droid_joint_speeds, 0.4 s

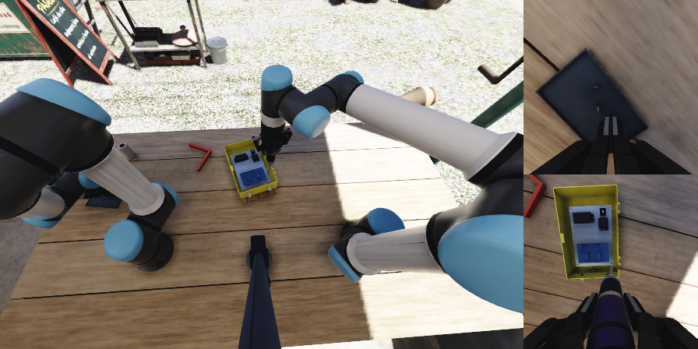R joints 34 -7 108 100 90 21, 338 -65 273, 0 0 -100, 24 -97 0, 44. L joints -66 -2 145 144 89 -22, 318 665 39, 2 2 -100, 70 -72 0, 1. Camera -94 -4 847, 50 -3 -87, -6 -100 0

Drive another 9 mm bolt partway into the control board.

[0.00, 0.00, -0.01, -0.01, 0.00, 0.00, 0.59, 0.00, -0.02, 0.00, -0.02, 0.00, 0.00, 1.00]
